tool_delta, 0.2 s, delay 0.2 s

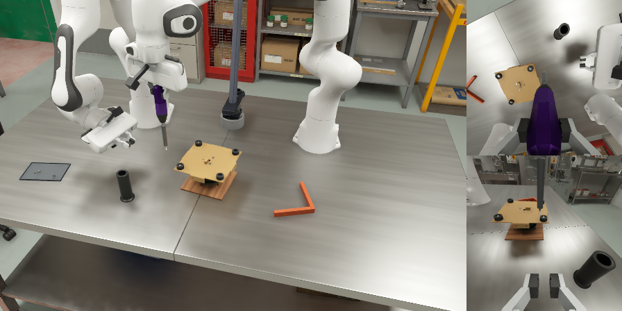R -350 757 1063, 84 34 -41, -41 -6 -91, 13. L -216 539 1012, 0 100 0, -83 0 56, 34. Camera 1653, 0 61 80, 100 -1 0

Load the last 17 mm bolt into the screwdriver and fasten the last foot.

R456534437509449479497 L484402504500500500466
